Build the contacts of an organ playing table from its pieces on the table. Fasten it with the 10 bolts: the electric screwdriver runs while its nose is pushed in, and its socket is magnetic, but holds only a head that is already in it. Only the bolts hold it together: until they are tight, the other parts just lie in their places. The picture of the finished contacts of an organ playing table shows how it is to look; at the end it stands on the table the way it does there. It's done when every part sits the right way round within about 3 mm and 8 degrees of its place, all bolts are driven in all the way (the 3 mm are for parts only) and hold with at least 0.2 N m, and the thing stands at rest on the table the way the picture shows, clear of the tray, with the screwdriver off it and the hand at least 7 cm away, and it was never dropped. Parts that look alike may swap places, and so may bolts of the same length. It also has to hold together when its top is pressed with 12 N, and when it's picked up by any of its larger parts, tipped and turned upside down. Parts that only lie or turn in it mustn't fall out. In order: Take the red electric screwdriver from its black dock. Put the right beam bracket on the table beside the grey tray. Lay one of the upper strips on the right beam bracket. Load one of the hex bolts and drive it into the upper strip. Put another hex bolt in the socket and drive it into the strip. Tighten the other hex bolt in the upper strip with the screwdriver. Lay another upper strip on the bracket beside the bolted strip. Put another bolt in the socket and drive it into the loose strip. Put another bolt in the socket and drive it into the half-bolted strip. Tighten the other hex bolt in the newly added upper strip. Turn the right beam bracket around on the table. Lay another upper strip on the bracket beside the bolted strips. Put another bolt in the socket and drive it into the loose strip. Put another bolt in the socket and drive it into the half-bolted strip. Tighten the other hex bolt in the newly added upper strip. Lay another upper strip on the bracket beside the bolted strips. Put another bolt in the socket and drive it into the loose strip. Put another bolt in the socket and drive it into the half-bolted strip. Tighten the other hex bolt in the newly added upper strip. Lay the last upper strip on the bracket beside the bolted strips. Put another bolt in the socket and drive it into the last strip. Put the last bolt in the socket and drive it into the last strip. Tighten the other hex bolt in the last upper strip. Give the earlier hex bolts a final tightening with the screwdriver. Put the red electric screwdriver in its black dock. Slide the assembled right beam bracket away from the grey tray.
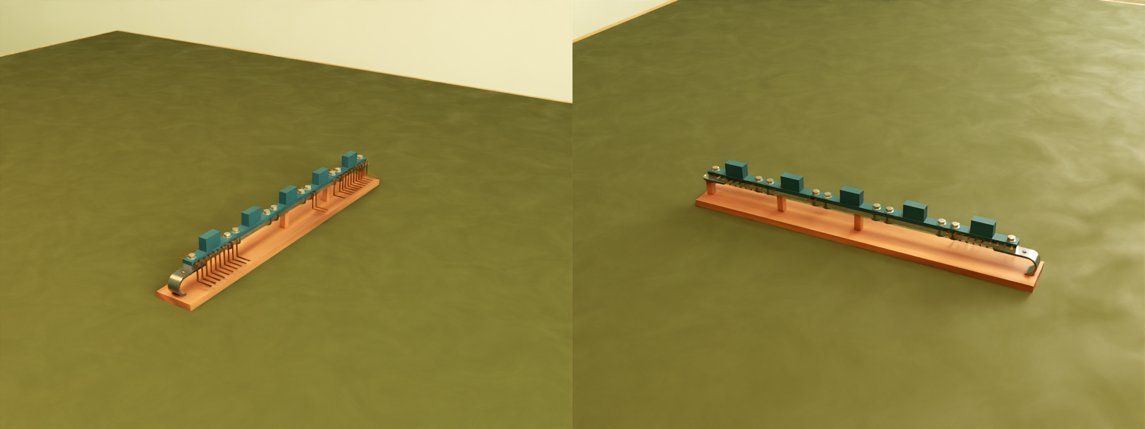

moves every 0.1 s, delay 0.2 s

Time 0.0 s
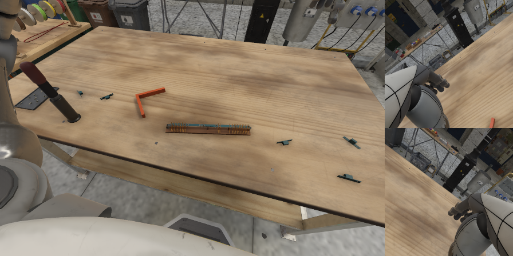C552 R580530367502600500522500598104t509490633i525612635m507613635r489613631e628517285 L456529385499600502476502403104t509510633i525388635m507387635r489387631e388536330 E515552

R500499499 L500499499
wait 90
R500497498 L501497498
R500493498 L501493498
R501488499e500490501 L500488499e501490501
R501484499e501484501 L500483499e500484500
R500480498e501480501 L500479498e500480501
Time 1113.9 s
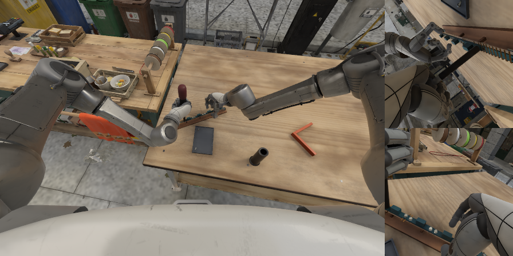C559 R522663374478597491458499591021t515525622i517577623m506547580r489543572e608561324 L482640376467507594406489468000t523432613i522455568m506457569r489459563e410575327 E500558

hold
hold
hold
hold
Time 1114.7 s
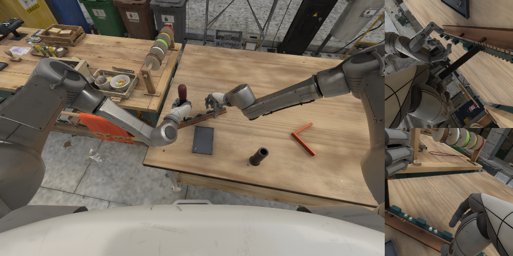C559 R522663374478597491458499591021t515525622i517577623m506547580r489543572e608561324 L482640376467507594406489468000t523432613i522455568m506457569r489459563e410575327 E500558

hold
hold
hold
L499500498m501493495r500497496
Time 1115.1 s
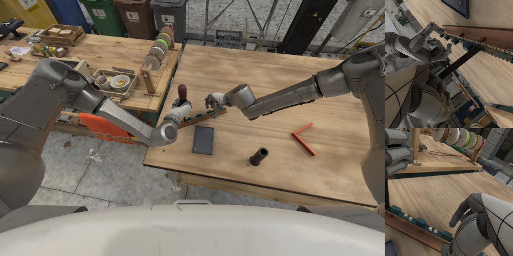C559 R522663374478597491458499591021t515525622i517577623m506547580r489543572e608561324 L482640376467507594406489468000t523432613i522455568m506457569r489459563e410575327 E500558

L497500497502500497500e500501499
L494500496503500494500
L491501495504500491500
L489501495505500489500
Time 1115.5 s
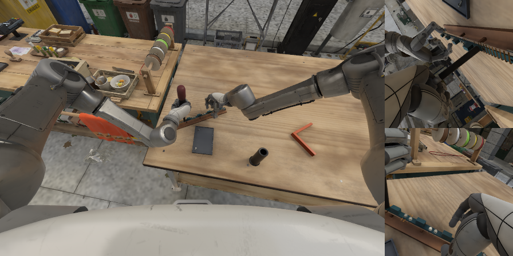C557 R524659380478597490457499590021t515525622i517577623m506547580r489543572e610557331 L483636381466507594406492467000t523432613i522455568m506457569r490460563e412571332 E500558

L488502495506500488500
L489503494506500487500r500496497
L488503494506500487500m499492496e495514492
L488504494506500488500
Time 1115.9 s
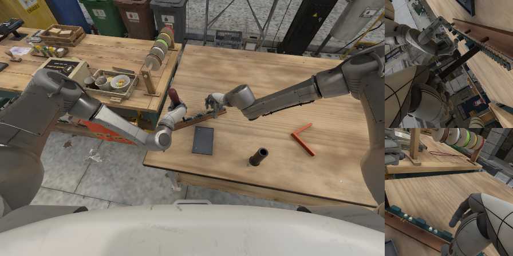C559 R522664374478597491458499591021t515525622i517577623m506547580r489543572e608562324 L478642374468506595406510467000t523432613i522455568m506457569r490460563e405580324 E500558

L490504495505500489500
L492503496504500491500r499497497
L494502497504500494500
L496500497502499496500
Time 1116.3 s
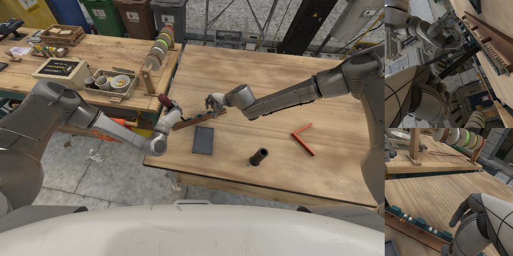C559 R522663374478597491458499591021t515525622i517577623m506547580r489543572e608562324 L473643372469504595410529469000t523432612i522455568m506457569r490459563e402585320 E500558

L498498498501499498500
L499495499r499497498
L499494499
L499493499
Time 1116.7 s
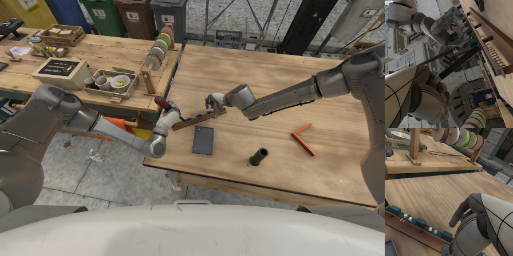C559 R522664374478597491458499591021t515525622i517577623m506547580r489543572e608562324 L472643371468503595412535469000t523432612i522455568m506457569r489459563e401588318 E500558

L499494498
L499495499
hold
Lm500493495r500497497
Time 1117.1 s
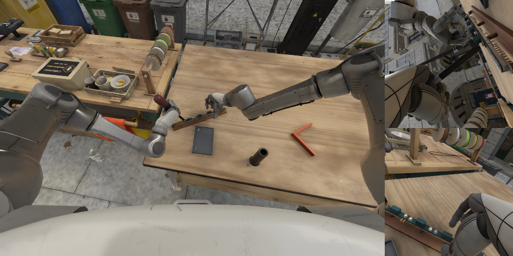C559 R522663374478597491458499591021t515525622i517577623m506547580r489543572e608562324 L472641371468503595411535469000t523432612i522455568m506456569r489459563e400587318 E500558

Li500501498
hold
hold
hold
hold
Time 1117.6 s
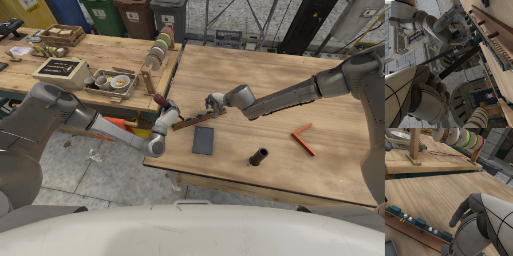C559 R522664374478597491458499591021t515525622i517577623m506547580r489543572e608562324 L471641371468503595411535469000t523432613i522455568m506457569r489459563e400587318 E500558

hold
hold
hold
Lr500497497
Li499500499
hold
hold
hold
hold
hold
Li500500499
hold
hold
hold
hold
hold
hold
hold
Lm500492496
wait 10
Lm500493495
Li500501499r499497497
hold
hold
hold
hold
hold
hold
hold
hold
Li500500498
hold
hold
hold
Li500500499
hold
Lr500497497
L501497499499500501500
L504494500498501503500m499492496
L509490502497501506500e506488508
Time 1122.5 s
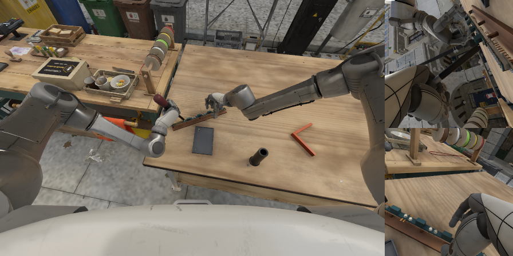C559 R522664374478597491458499591021t515525622i517577623m506547580r489543572e608562324 L471641371468503595411535469000t523432613i523455568m506457569r489459563e400587318 E500558

L515488505496500509500
L520488507495500511500
L522490507494500511500
L522491507494500511500i499500499e517486513
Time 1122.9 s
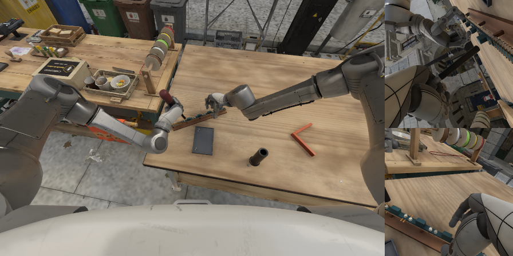C559 R522664374478597491458499591021t515525622i517577623m506547580r489543572e608562324 L476638373468503595408523469000t523432613i523455568m505457569r489459563e402582321 E500558

L522494507494501511500
L523497507494501511500
L522500508494500511500e522491510
L520502507494500510500m500493495
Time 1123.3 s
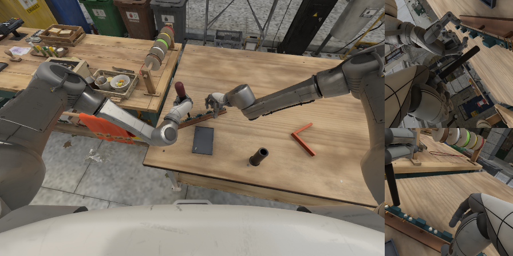C559 R522663374478597491458499591021t515525622i517577623m506547580r489543572e608561324 L486635377468505595405504468000t523432613i522455568m505456569r489459563e409577326 E500558

L513504504496501507500
L506505501497501504500m501493495
L502504499
L500501499499500500500
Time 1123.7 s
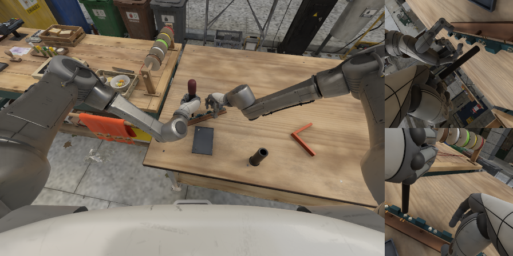C557 R524659380478597490457499590021t515525622i517577623m506547580r489543572e609557330 L494633386467506594406489468000t523432613i522455568m506457569r489459563e419570335 E500558

L499500499
Li500501499
Lr500497496
hold
